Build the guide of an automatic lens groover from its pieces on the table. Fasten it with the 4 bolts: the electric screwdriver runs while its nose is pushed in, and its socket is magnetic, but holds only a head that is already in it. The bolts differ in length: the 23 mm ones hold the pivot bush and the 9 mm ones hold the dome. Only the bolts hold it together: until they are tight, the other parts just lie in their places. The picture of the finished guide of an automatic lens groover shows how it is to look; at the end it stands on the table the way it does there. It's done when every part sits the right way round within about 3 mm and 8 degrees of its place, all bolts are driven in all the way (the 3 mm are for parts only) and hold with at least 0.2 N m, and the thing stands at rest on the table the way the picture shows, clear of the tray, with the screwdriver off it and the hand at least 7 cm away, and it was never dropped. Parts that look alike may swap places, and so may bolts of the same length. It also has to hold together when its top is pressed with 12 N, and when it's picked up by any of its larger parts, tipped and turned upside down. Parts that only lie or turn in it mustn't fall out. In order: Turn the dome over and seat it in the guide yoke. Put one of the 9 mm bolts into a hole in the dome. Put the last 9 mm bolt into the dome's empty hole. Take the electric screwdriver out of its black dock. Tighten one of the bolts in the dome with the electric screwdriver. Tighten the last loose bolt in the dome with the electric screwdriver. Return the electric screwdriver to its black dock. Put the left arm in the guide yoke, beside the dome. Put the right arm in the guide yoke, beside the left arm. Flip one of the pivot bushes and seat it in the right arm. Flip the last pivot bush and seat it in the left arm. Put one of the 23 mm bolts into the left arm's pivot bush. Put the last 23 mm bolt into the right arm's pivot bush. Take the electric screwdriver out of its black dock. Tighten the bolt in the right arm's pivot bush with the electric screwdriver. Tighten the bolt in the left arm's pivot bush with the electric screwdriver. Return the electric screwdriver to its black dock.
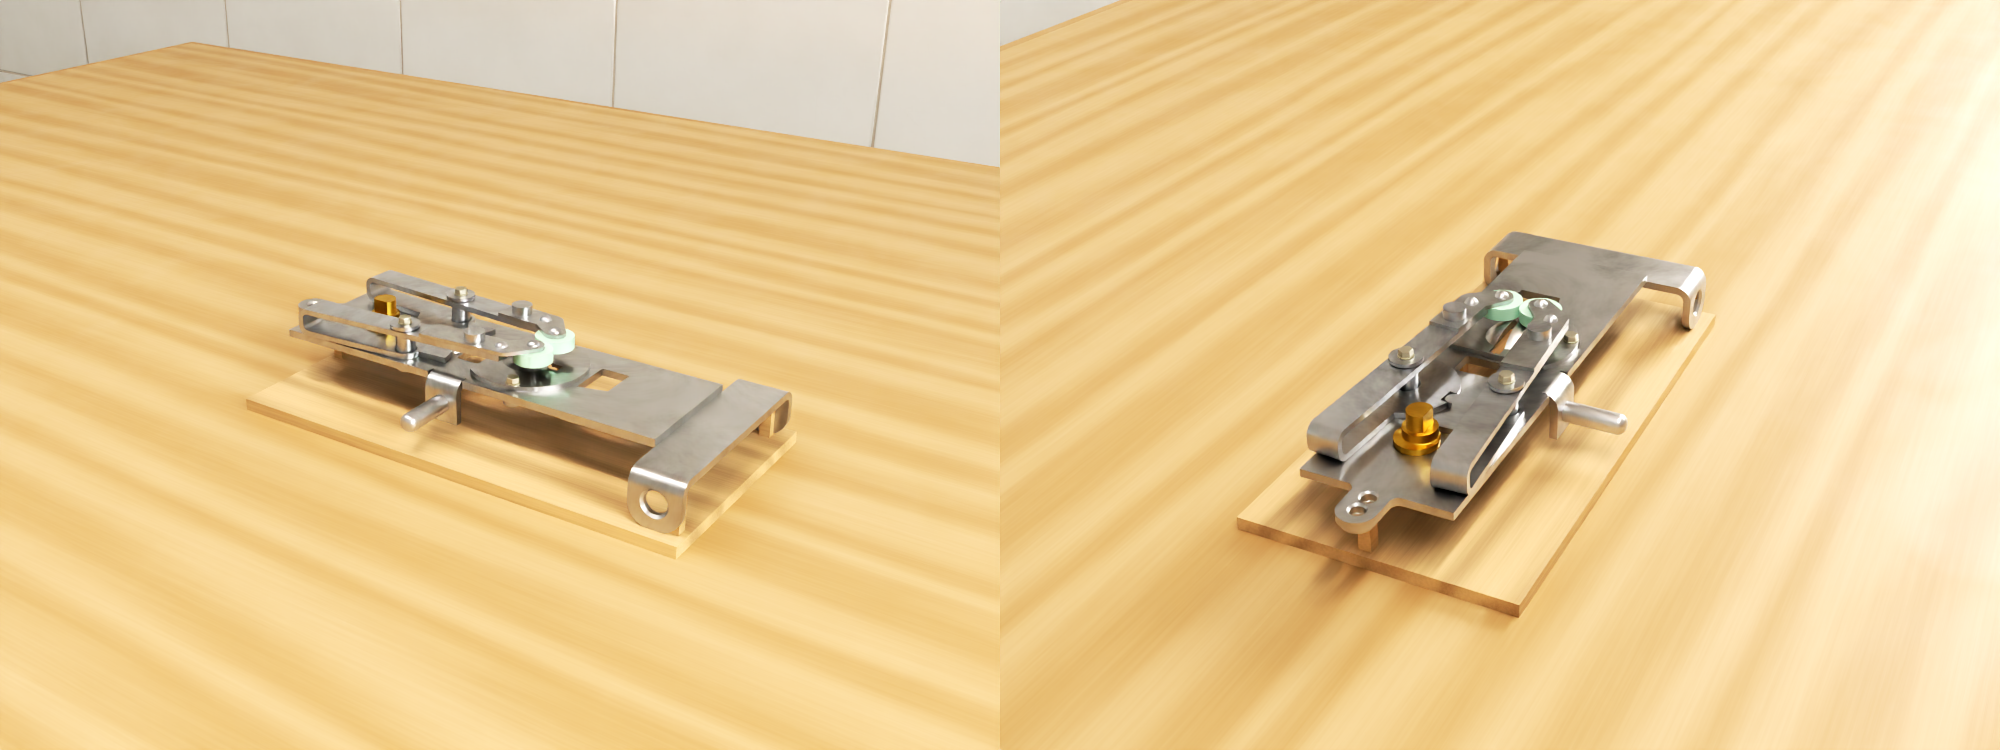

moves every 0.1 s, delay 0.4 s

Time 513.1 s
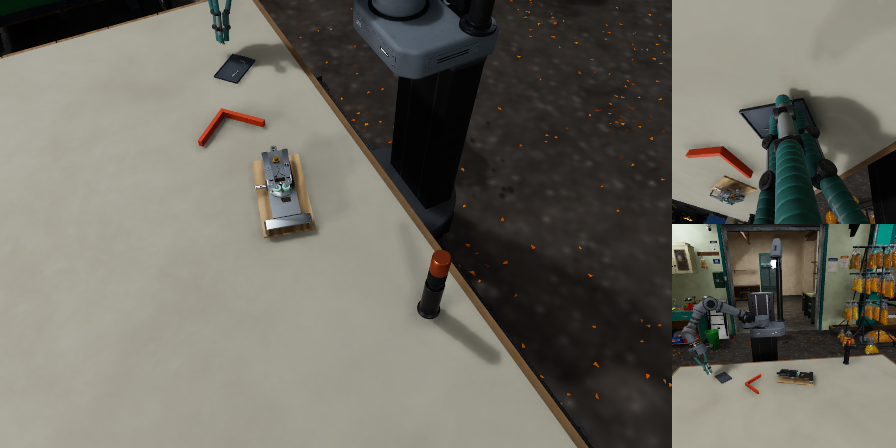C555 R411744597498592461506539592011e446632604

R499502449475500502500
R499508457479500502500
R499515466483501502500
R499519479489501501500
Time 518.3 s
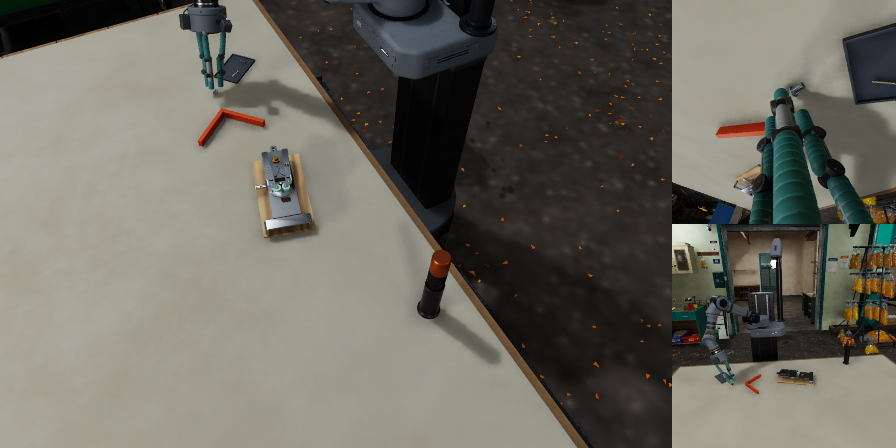C555 R410747549497589455506545589025e439629575

R500498498516500499500
R500498499512500499500
R500499500508500499506
hold
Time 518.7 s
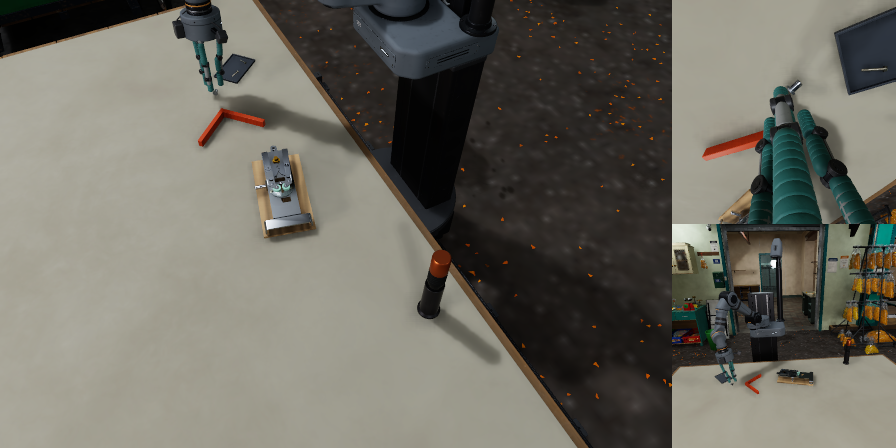C555 R410746548499598481507519598029e441623559

hold
hold
R500500499500500500505
R500500499500500500505
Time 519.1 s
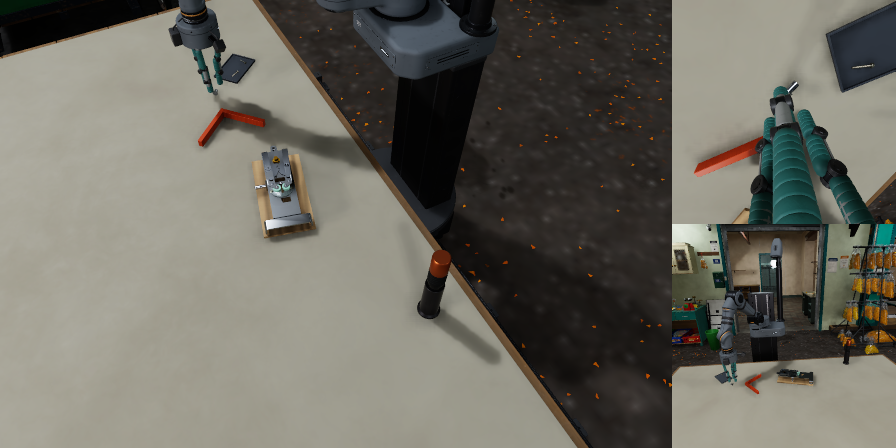C555 R410745547500600499507501600029e443622548

hold
hold
hold
hold
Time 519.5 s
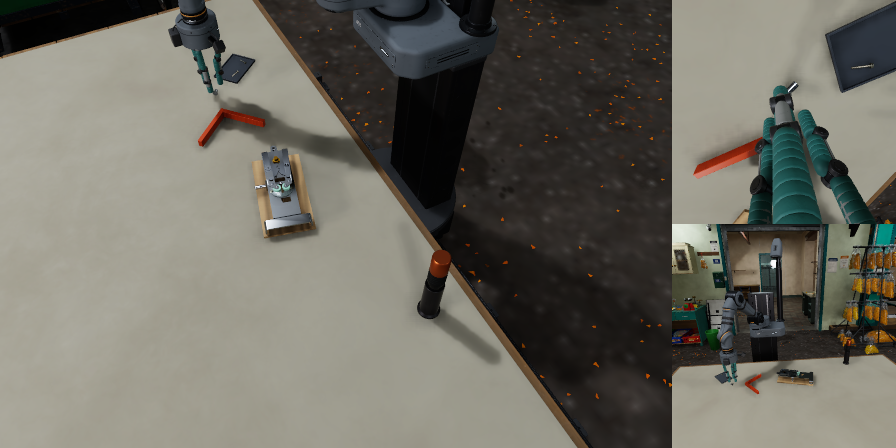C555 R410745547500600499507500600035e443622548

hold
R500500500500500500503
hold
R500500500500500500497
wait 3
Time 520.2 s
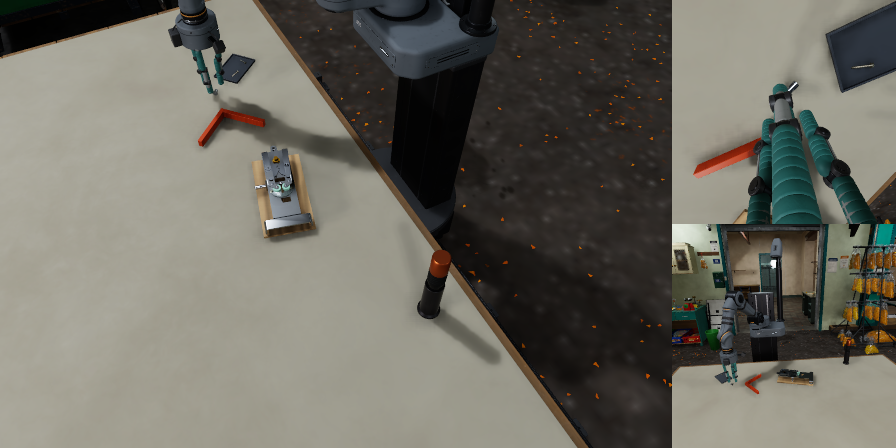C555 R410745547500600500507500600038e443622548

hold
hold
hold
hold
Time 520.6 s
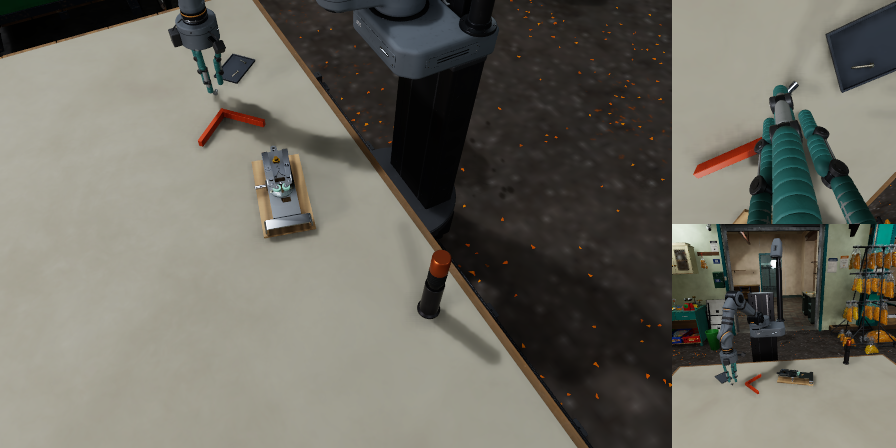C555 R410745547500600500507500600032e443622548

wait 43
R500500500500500500497
R500504501
R500511501500499500497
R499516501
R499519501
R499517501
R500511501
R500505500
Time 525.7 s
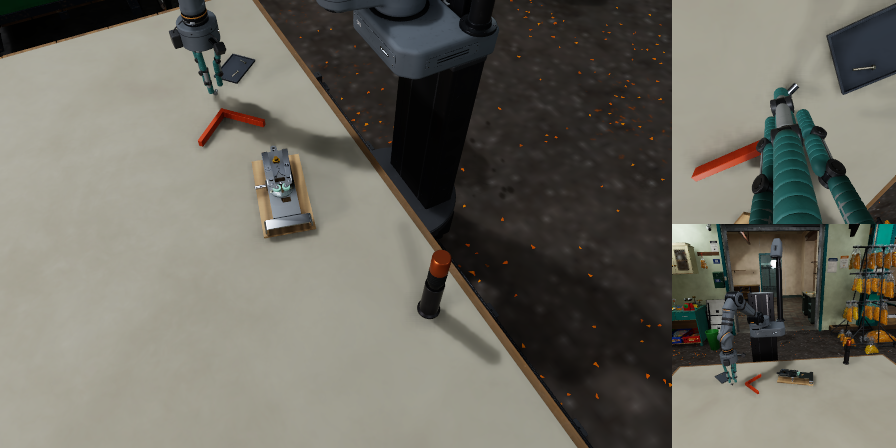C555 R410747547500600500507500600027e441624548

hold
hold
hold
hold
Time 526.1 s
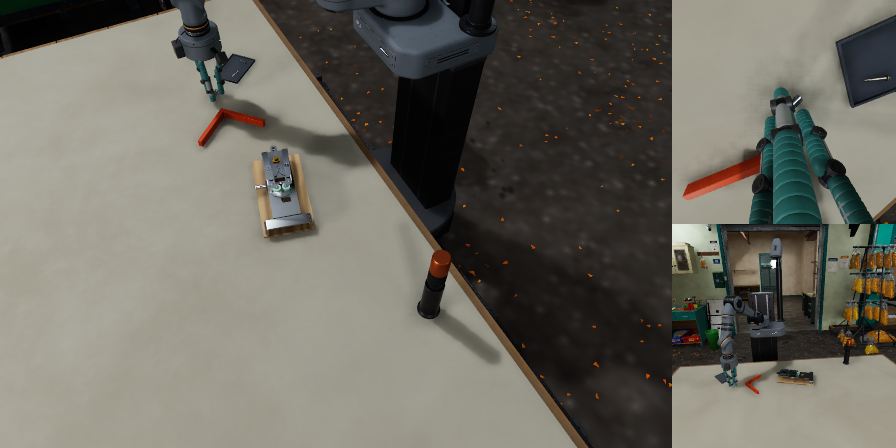C555 R410754547501600500506500600027e438629548

hold
hold
hold
hold
hold
R500500500500500500487
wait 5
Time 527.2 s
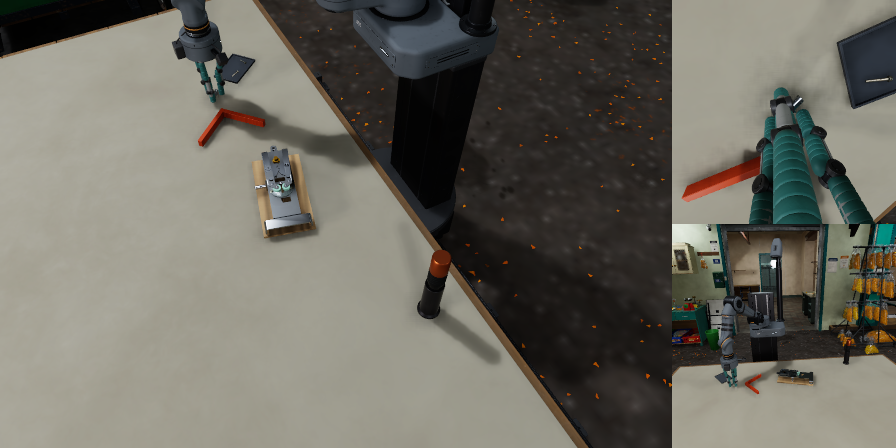C555 R410754547500600500506500600026e438629548

R500500500500500500506
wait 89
R500496500
R501491499
R505485493497498498500
R510481485494496495500
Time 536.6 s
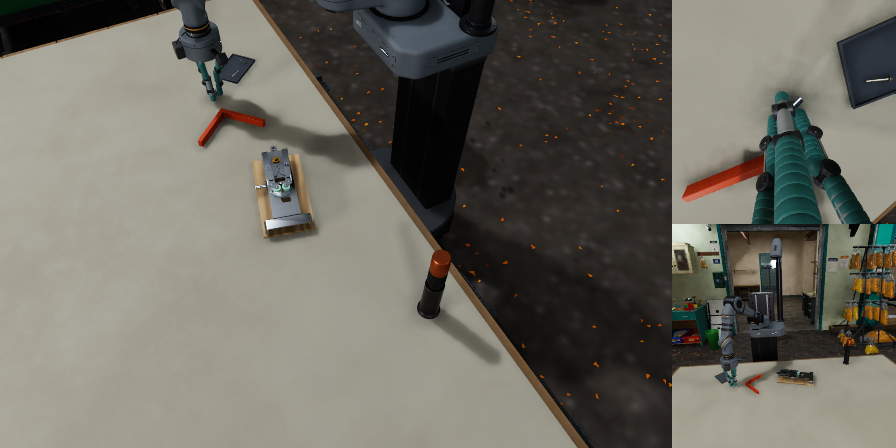C555 R409754547500600500506500600018e438629548

R519481475490493491500
R526482466485490489500
R529484459482488488500
R531487456480488487500
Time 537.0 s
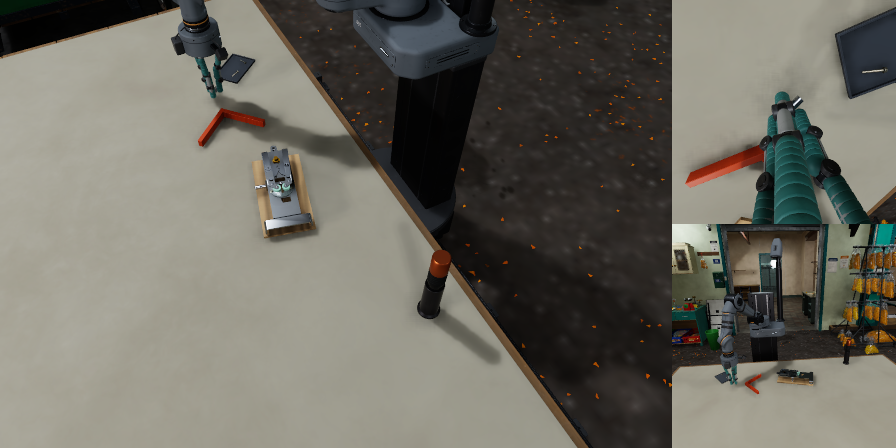C555 R410751546501600498505502600018e440626548

R531489455478488488500
R531490455477489489500
R531489456477489490500
R531488457477490490500
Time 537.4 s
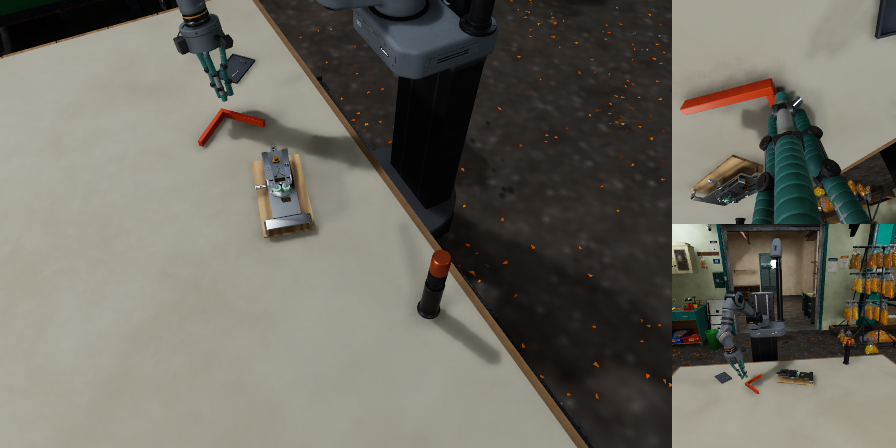C555 R421743532517597481493521598018e442623548

R532488457476491491500
R532488457476491491500
R532488456475492492500
R531489455475493492500
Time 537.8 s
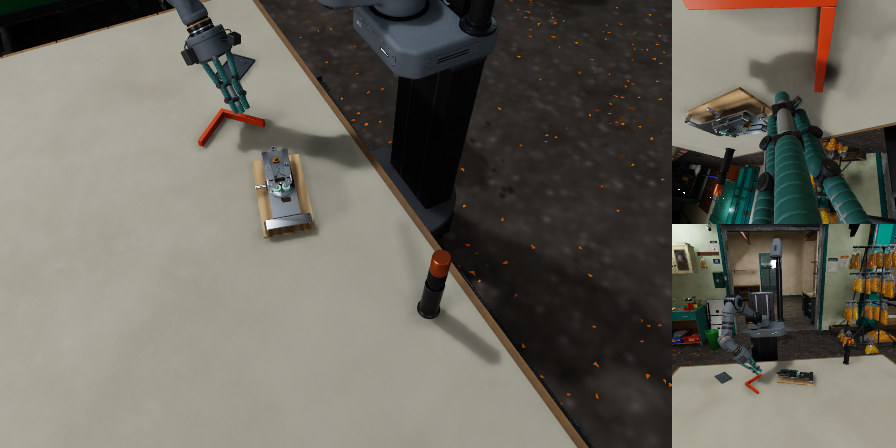C555 R436737511540580455482555581018e438627548

R531491456475494493500
R530493458474495494500
R527498464477497495500
R521504471482498496500
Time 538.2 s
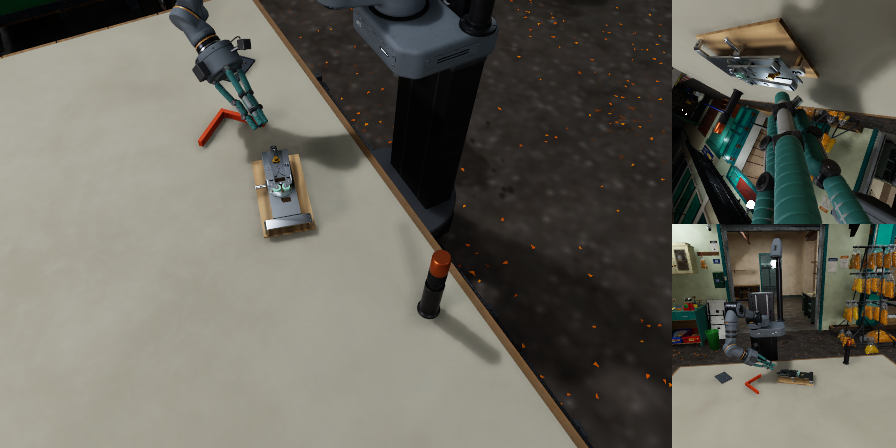C555 R450732492555554437481582554018e433636543

R514513481488499497500
R507520491
R502518498
R501513500500500500500
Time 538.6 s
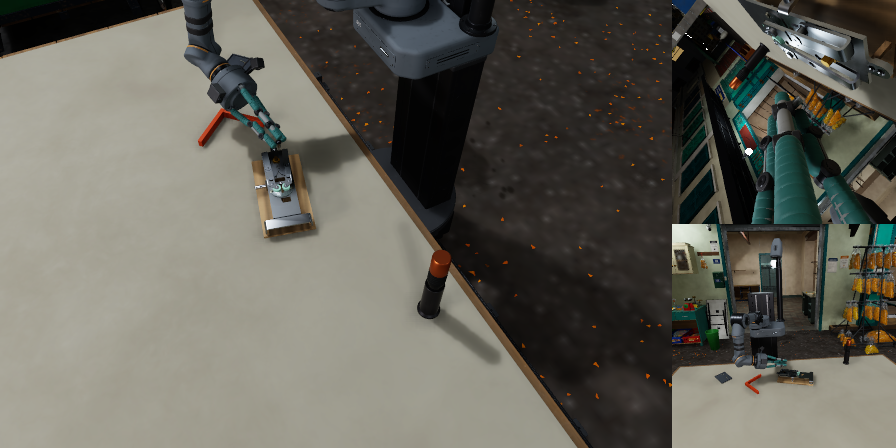C555 R462730475564526427486597522018e429652534

R501507500
hold
hold
hold
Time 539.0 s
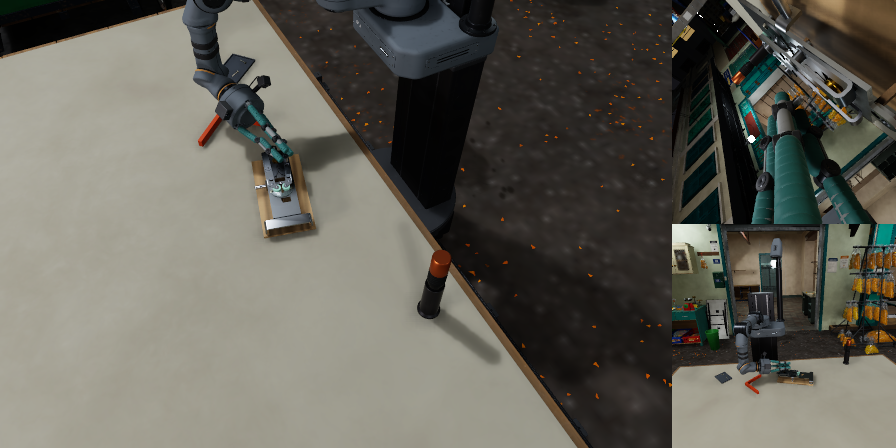C555 R464736472565518426488598514018e428665530

hold
hold
hold
hold
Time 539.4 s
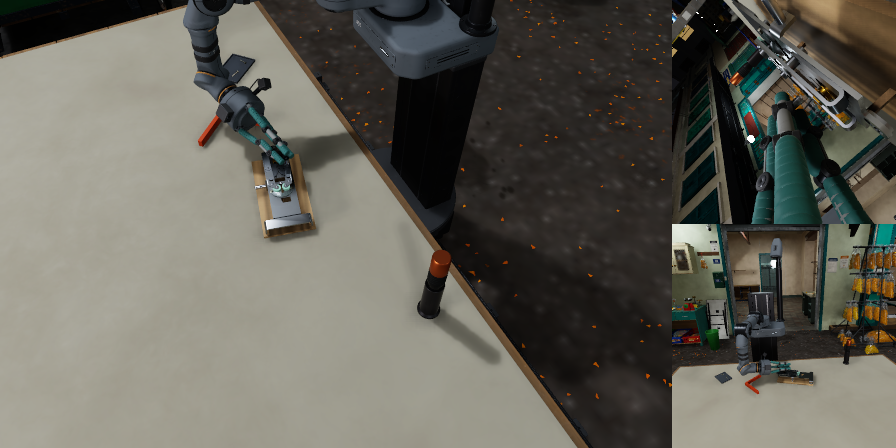C555 R465738472565518426488598514018e428667529

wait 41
R499501500500500501500
R499503500501500503500
R500503500501500504500
R500502500
hold
hold
hold
hold
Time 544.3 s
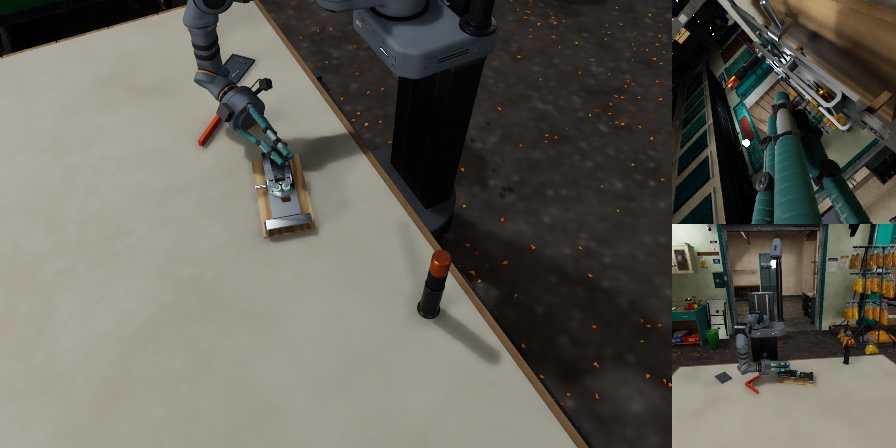C555 R464739472564521426485598515018e428666529

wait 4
R500501500
R500503500
R500505500
R500507500
R500507500
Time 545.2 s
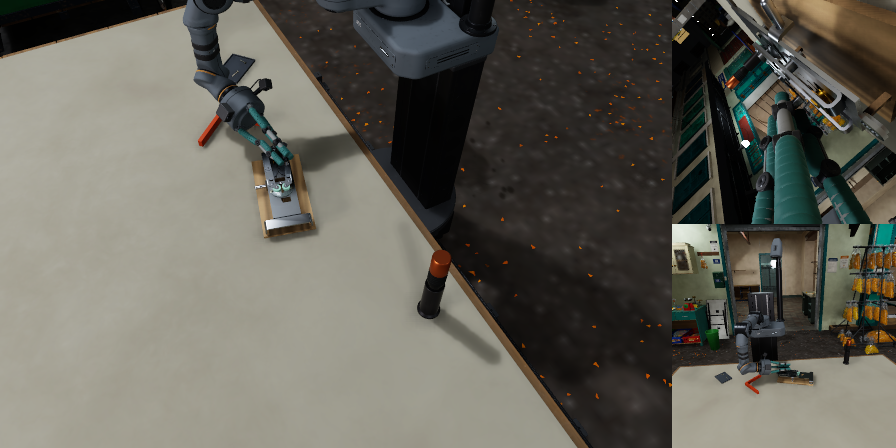C555 R464739472564521426484598515018e428666529

R500505500
hold
hold
hold
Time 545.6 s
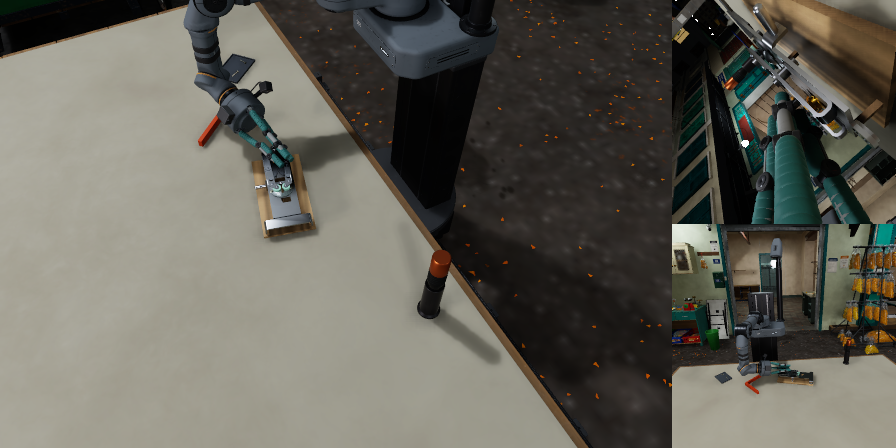C555 R464742472564521426485598515018e428668529

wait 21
R500501500501500500514
R500501500501500500505
hold
hold
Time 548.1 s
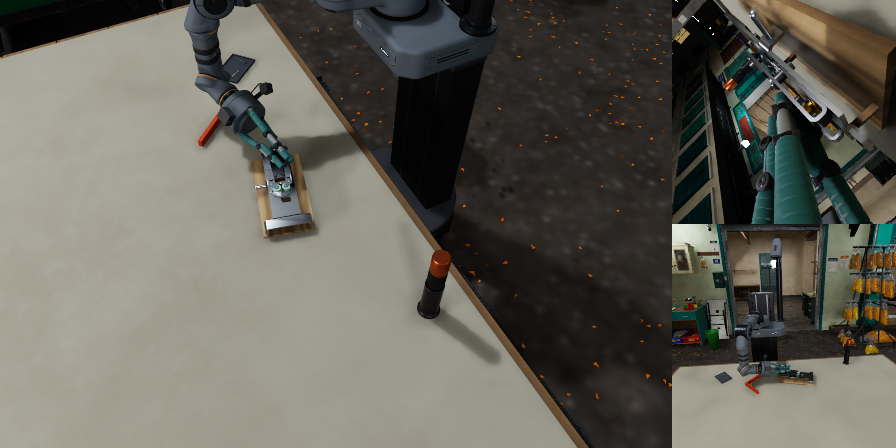C555 R464742472564521426485598515018e428669529

hold
R499499501
R498498502
R494494507
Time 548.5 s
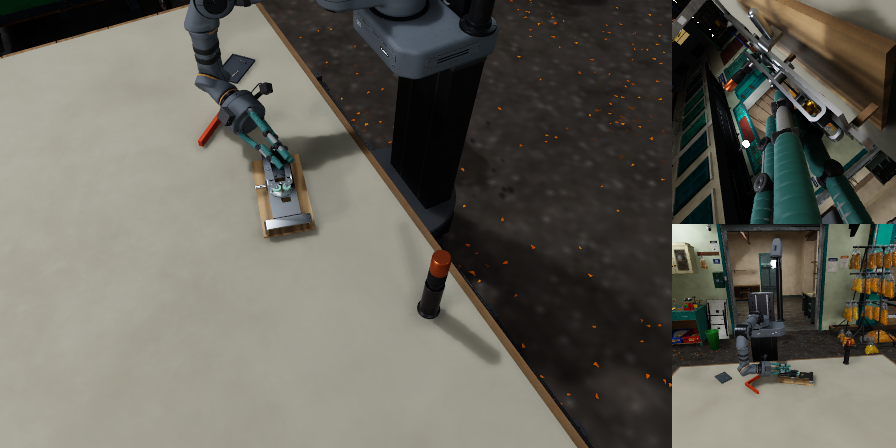C555 R464742472564521426485598515022e428669529

R490491511500500500505
R489491512
R491493510
R495496506
hold
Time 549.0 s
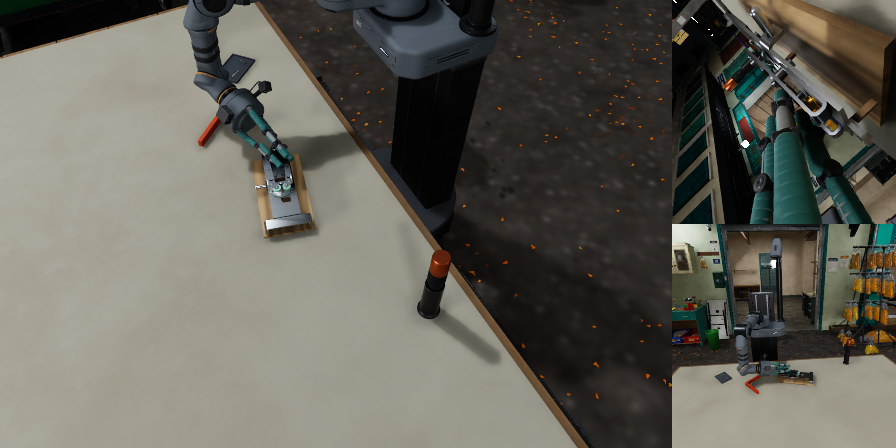C555 R464742472564522426485598516023e428667531

hold
hold
hold
hold
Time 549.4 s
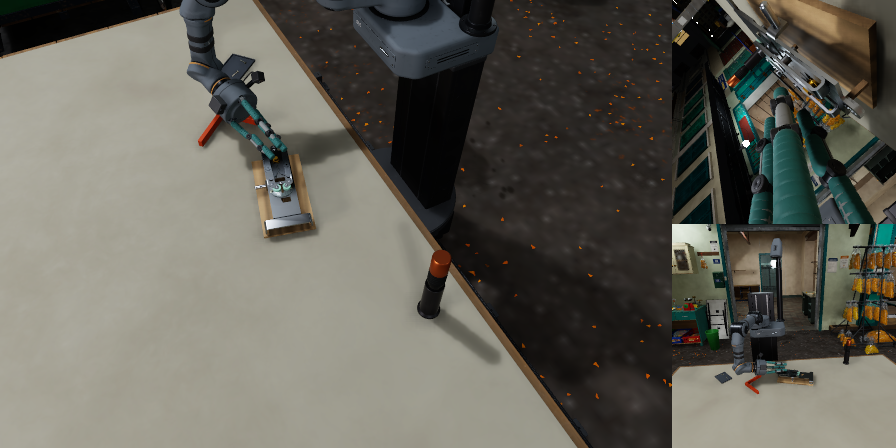C555 R459738477564522426485598516028e427665535

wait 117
R500497500
R500492501
R499488505501500501500
R496485513503500503500
R493488525505500505504
R489496539508499508500
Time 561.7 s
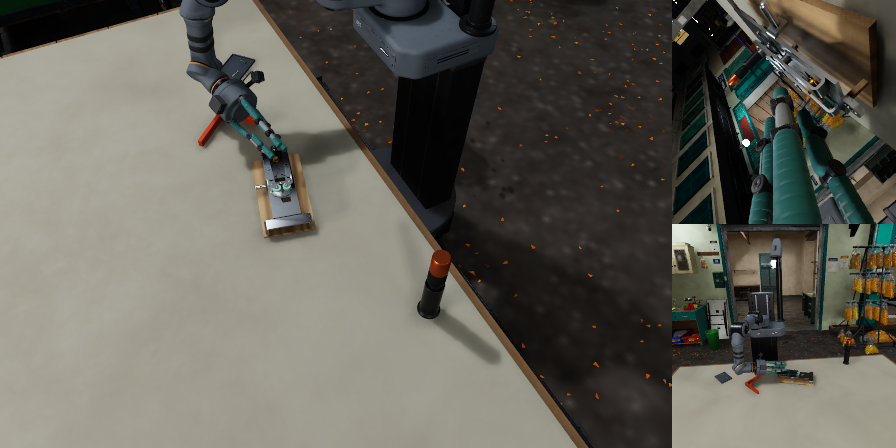C555 R459738477564522426485598516028e427665535

R487503547510499509500
R486506550511499509500
R486507551511499510500
R486507551511499510500
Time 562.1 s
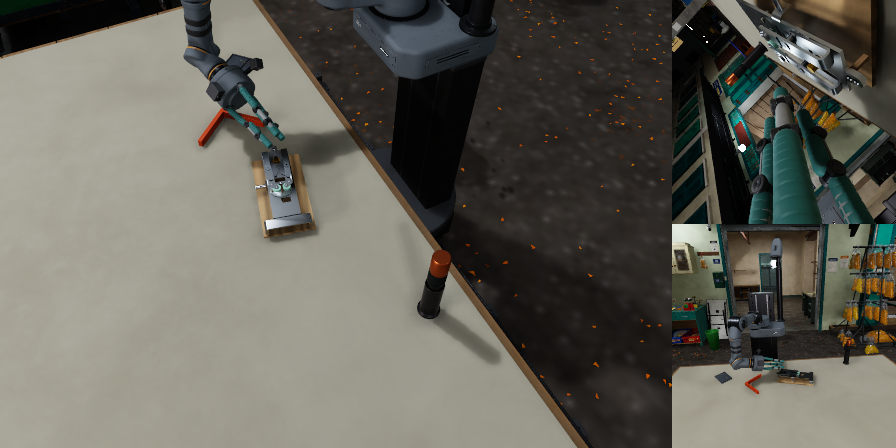C555 R458733481563526427482596519028e427655540

R487507551512498510500
R486507551512498510500
R485507551512499510500
R485507552512499511500
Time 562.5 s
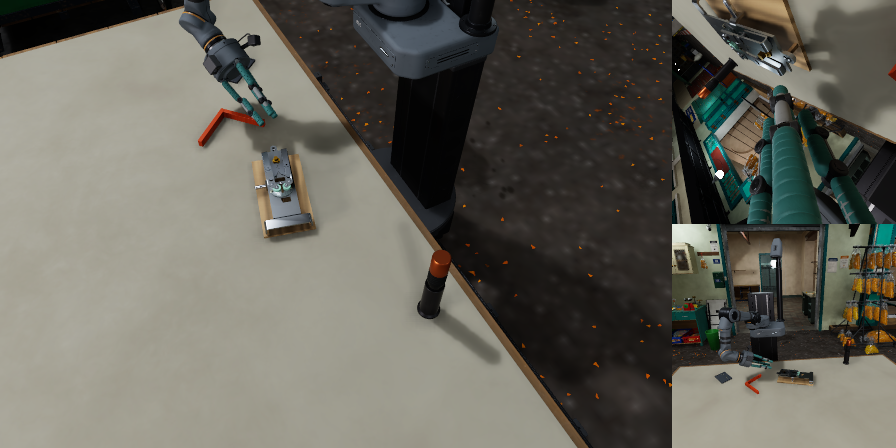C555 R452734504557548433467588534032e429643554

R486507551512499510504
R486507551512499510500
R485506551512498510500
R485506551512498510500
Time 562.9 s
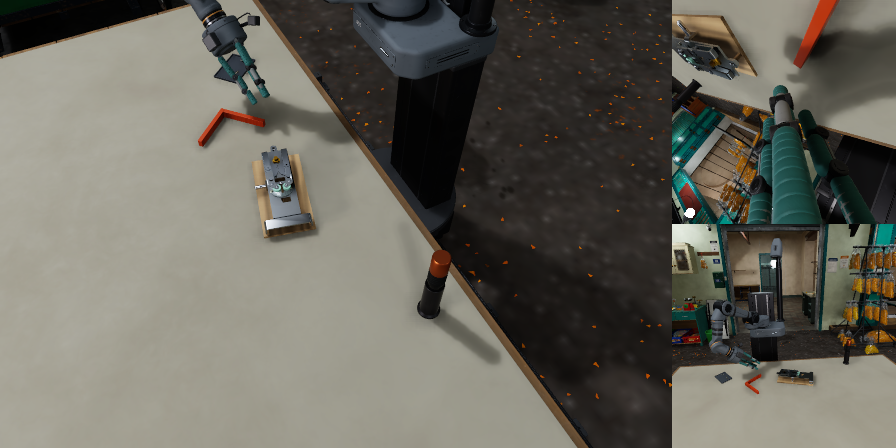C555 R445737527549567444454575548032e434634566

R485507551512499510500
R486507551512499510500
R486507550512499510500
R486507549512499510500
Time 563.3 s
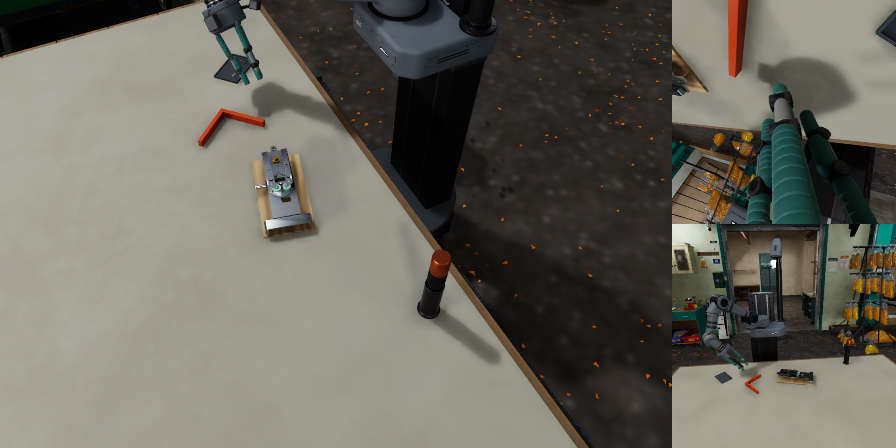C555 R440740546539580455444560558035e439627575

R488506542511499508500
R491503530508499505500
R494502517505499503500
R497501507
